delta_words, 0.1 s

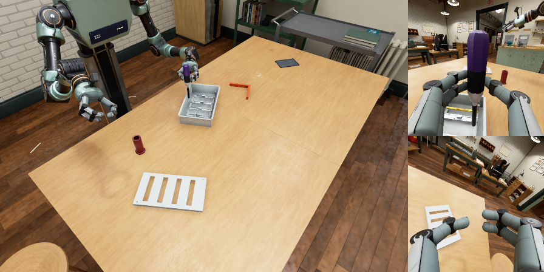R -325 512 572, 61 36 -71, -52 -49 -70, 20, tips 0 -19 129, 12 18 131, -12 18 131. L -92 667 1052, -7 5 -100, -100 2 7, 24, tips 0 21 146, 12 -20 147, -12 -20 146. Base. Camera 877, -1 72 69, 100 1 0

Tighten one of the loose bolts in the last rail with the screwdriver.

R right 0t500501500i500500500m500500500 L right 1 down 2 away 5 ccw 1 close 15t500477491i500519493m500517493 B500500500
